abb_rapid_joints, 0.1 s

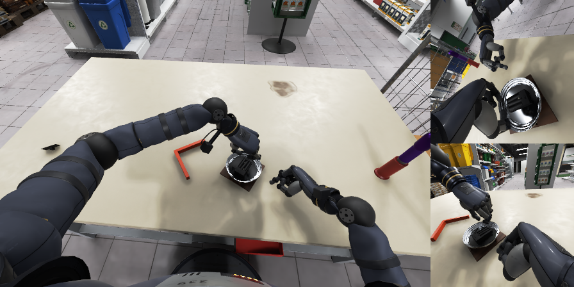R joints -23 26 4 130 50 -51 26, 393 -168 811, 11 68 -73, 99 -7 8, 0, tips 21 44 80, 17 47 124, 6 43 74, -10 40 66, -22 39 59. L joints 60 17 -74 87 83 -62 -55, 484 -76 821, 18 -8 -98, 36 93 -1, 9, tips 17 -30 107, 18 -64 108, 7 -43 74, -10 -41 66, -21 -39 59. Torso joints 655. Base. Camera 124 5 1359, 60 4 -80, 7 -100 0
T_ROB_R: MoveAbsJ [-23.5,26.1,3.5,129.9,50.3,-50.7,25.6], vmax, fine, tool0;
T_ROB_R: g_MoveTo 0.0;
T_ROB_R: Set_thumb [21.0,44.2,80.2];
T_ROB_R: Set_index [17.4,46.8,124.2];
T_ROB_R: Set_middle [5.7,43.2,74.2];
T_ROB_R: Set_ring [-10.3,40.3,66.1];
T_ROB_R: Set_little [-22.2,38.6,59.2];
T_ROB_L: MoveAbsJ [60.2,17.2,-74.0,87.2,83.1,-61.5,-54.6], vmax, fine, tool0;
T_ROB_L: g_MoveTo 9.1;
T_ROB_L: Set_thumb [17.2,-29.6,106.7];
T_ROB_L: Set_index [17.6,-63.9,107.8];
T_ROB_L: Set_middle [6.6,-43.5,74.3];
T_ROB_L: Set_ring [-9.9,-40.6,66.0];
T_ROB_L: Set_little [-21.2,-38.5,59.2];
Set_torso [655.2];
Set_base [0.0,0.0,0.0];

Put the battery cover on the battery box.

T_ROB_R: Set_thumb [20.8,44.1,79.9];
T_ROB_R: Set_index [16.9,48.3,124.9];
T_ROB_R: Set_middle [5.7,43.2,74.3];
T_ROB_R: Set_ring [-10.3,40.3,66.2];
T_ROB_R: Set_little [-22.1,38.5,59.2];
T_ROB_L: MoveAbsJ [60.5,18.4,-74.1,89.5,79.8,-60.1,-49.7], vmax, fine, tool0;
T_ROB_L: g_MoveTo 8.8;
T_ROB_L: Set_thumb [17.1,-29.9,106.7];
T_ROB_L: Set_index [17.5,-64.0,107.6];
T_ROB_L: Set_middle [6.6,-43.6,74.5];
T_ROB_L: Set_ring [-9.9,-39.9,66.3];
T_ROB_L: Set_little [-21.0,-39.5,59.6];
